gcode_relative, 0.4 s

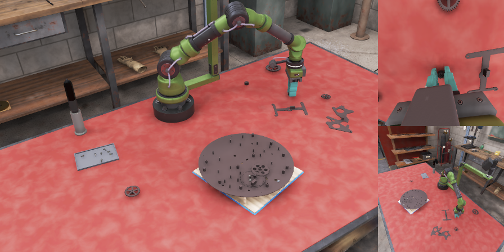R 180 471 16, 1 1 -100, 87 -50 0, 19. Camera 1238 -579 917, -72 37 -59, 50 87 -6

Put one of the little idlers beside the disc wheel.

G91 G1 X-0.8 Y-0.5 Z3.9 A0.0 B0.0 C0.0 S0.0
